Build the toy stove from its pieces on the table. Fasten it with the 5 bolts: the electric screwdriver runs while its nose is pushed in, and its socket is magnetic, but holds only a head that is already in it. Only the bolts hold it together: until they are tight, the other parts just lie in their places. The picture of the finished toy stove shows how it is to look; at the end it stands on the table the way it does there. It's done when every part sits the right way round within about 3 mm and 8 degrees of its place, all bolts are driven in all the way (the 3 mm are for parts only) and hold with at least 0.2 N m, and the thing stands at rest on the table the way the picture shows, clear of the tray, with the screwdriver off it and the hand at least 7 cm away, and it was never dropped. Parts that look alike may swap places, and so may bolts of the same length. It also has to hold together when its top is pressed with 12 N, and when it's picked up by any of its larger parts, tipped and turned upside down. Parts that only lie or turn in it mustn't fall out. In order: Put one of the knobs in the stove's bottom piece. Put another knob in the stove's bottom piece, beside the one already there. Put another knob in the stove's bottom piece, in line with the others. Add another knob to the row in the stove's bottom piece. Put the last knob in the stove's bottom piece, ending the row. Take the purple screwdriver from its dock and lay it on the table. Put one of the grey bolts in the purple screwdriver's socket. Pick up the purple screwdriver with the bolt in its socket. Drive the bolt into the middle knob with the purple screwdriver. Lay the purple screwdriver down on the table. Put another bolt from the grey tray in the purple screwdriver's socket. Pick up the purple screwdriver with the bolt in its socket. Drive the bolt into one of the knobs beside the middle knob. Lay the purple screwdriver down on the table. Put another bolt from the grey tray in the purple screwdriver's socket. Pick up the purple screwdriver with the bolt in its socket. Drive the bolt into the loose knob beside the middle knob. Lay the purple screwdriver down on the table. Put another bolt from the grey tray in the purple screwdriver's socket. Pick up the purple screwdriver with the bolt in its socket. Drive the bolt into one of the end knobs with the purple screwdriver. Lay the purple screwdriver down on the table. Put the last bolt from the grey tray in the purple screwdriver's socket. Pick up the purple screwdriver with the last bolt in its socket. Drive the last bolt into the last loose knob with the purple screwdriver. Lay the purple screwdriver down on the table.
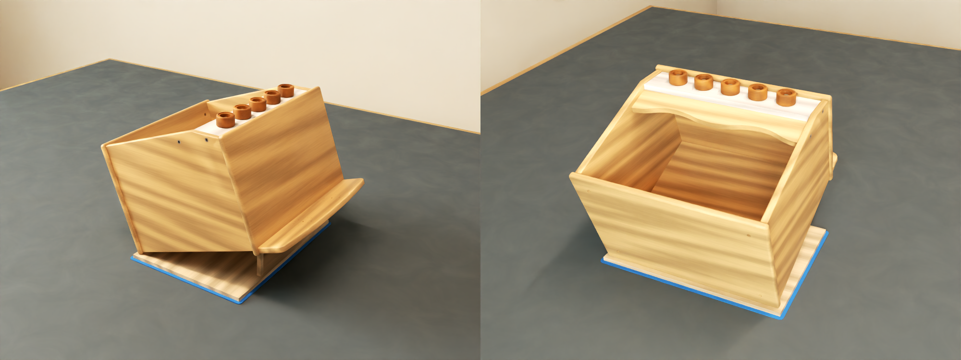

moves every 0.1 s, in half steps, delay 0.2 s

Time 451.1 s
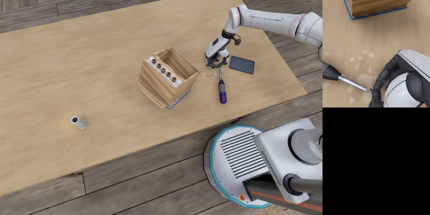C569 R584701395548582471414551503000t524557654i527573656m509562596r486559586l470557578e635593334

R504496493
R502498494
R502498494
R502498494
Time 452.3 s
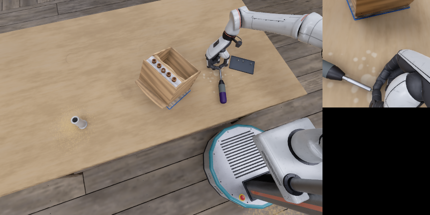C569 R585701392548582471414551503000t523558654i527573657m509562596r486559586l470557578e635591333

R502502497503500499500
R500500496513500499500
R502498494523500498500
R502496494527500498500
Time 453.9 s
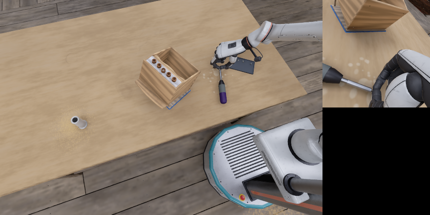C569 R587700391501599488402504520000t524558654i527573657m510563591r486560581l469559574e651575322

R508502498501506543500r500499503l501499503
R508502498501506540500m499499504r500499503l501499503
R507502500501506532500
R503498499507502507500
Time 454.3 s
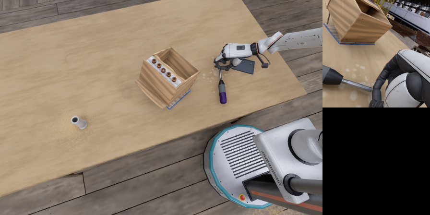C569 R588701391474596490406477524000t524558654i527574657m510563593r486559583l469558575e656577326

R498496499510498480500i501497499
R493494496507496467500
R495496497502496459500
R496496500501496458500t501503499
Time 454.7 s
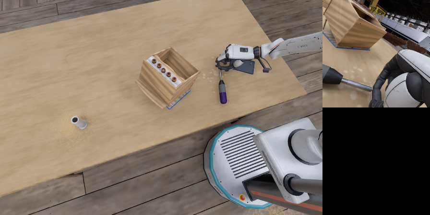C569 R588701391464593494409467524000t524558654i527573657m509562596r486559585l470557577e657578327

R494496498501498458500
R494496498501498458500
R494496498501496458500i500496497m500500501
R494498498502496459500
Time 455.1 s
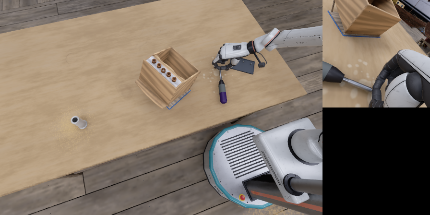C569 R587701391494600494402496521000t524559654i527573657m509562596r486559585l470557577e653574320

R495498497501498461500
R495500497501498461500i501496498
R497500498501498465500
R499500497502498478500
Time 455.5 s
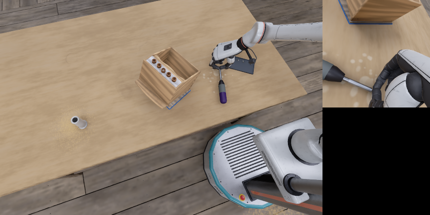C569 R586700391524597495405525519000t524559653i527573657m509562596r486559585l470557577e646575318

Rm500501500
Rt501504499i501495497m500501498r500500499l500500499
R503498499i501495497r500501498
Rt501505498i501494497m500500497r500501497l500501498
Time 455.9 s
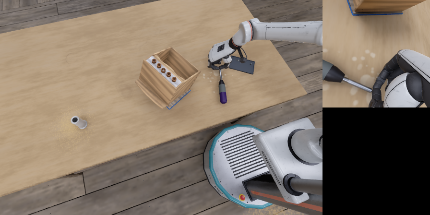C569 R585700391540591496410540519000t525559654i527573657m509562596r486559585l470557577e641577318

Ri500496497m500500498
R503498502m500500498
R504498505i501496497l501500499
R503498507t501506498i501494497m500501499r499501499
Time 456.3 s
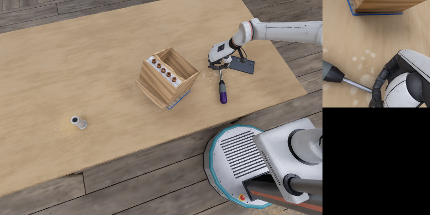C569 R585700391540591496410540518000t525559654i527572657m509563594r486560583l469558576e641576318

R502498508t501506497m500501498r499501498l500501498
R503498511t501505498m500501498
R503498514499500502500t501504498i501495497m500500499
R505490518499500509500l501500500
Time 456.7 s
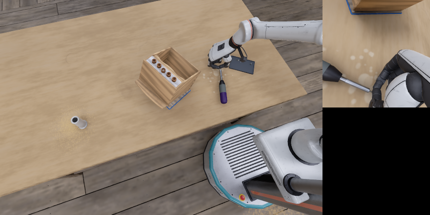C569 R586700392540591496410540518000t524560654i527573657m509563592r486560582l470558574e641577319

R507478519501500517500m500499501l501500501
R507462516502500523500r500500501
R508454510501500524500
R509448508501500524500
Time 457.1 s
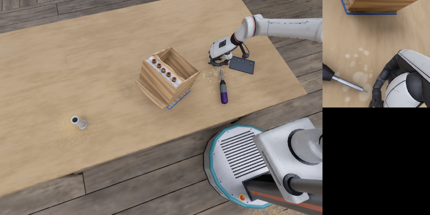C569 R586698396535594496408535518000t524559654i527573657m509563591r485560581l469559573e643577320

R508450505500500519500
R505468503500502512500
hold
hold
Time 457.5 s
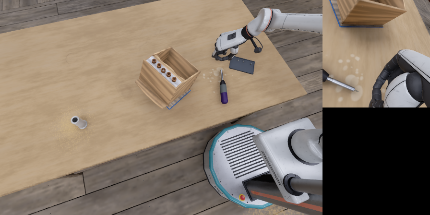C569 R587688398519598497403519518000t524559654i527573657m509563591r485560582l469559574e650573317

hold
R502498497r500500499
hold
R501498498
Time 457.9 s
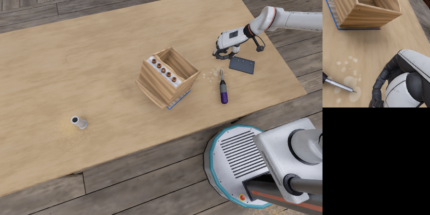C569 R587687398517599497403517519000t524559654i527573657m509563591r485560582l469559574e650572317

hold
hold
hold
hold
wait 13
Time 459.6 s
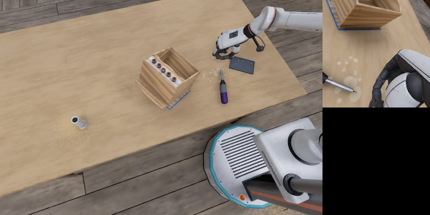C569 R587687398517599497403517519000t524559654i527573657m509563591r486560581l469559574e650572317

hold
hold
hold
hold
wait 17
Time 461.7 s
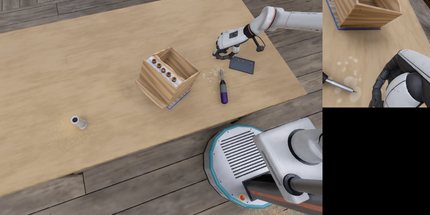C569 R587687398517599497403517519000t524559654i527573657m509563591r486560581l469559574e650572317

Ri501496498
Rt501499504i499502505m500498505r500499501
Rt498480517i496528520m499499531r500493516l502495506
Rt497451524i497552523m497532572r499504559l505491534
Rt497436516i500557513m496567575r493558587l500517568
Rt497452504i505541500m497583547r498586569l491572569
Rt500473496m500554513r498575527l488586536
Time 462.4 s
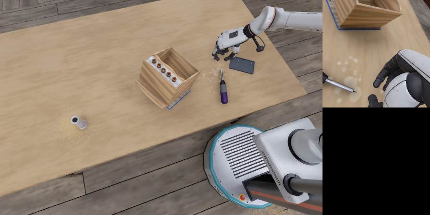C569 R587687398517599497403517519025t523537672i523603678m508563631r484551606l472551586e650572317

Rt500489497i505511497m501523501r499539501l492567499
Rm501508499r500517497l498523493
Rm500504500l500511495
Rl499506497
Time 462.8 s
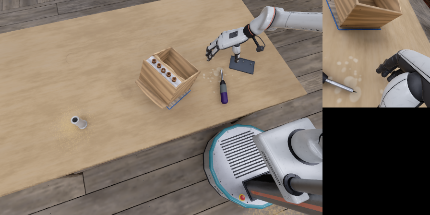C569 R587687398517599497403517519136t521487676i528645678m506645678r482642674l461635651e650572317

Ri500501500
hold
hold
R502494497500502500500t500510502i500491502m500496500r500495500l501497502
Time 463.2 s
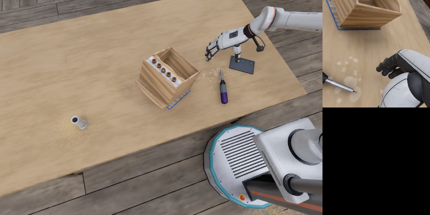C569 R587687398517599497403517519136t521485675i530649677m506649678r482650672l460647646e650572317

R501480491500508500500t500515502i500488502m500490500r500489500l501493504
R502470485500520500500t500516501i500488500m500489500r500487500l501491505
R502470478500534500500t500511500i500491499m500488500r500487500l500490505
R503480473499544502500t500510500i500490500m500488500r500487500l500490504
